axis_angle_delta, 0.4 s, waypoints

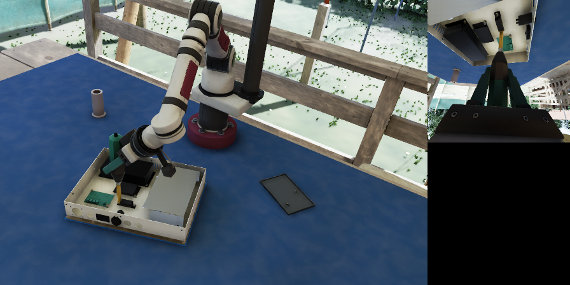R 448 -12 143, 2 -66 -75, 100 2 0, 34. Camera 969 546 768, -71 -39 -58, -54 84 9

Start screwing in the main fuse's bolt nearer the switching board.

position: 0.0 0.0 -0.6; rotation: 0.77 0.64 0.01 0.2; gripper: 0.0
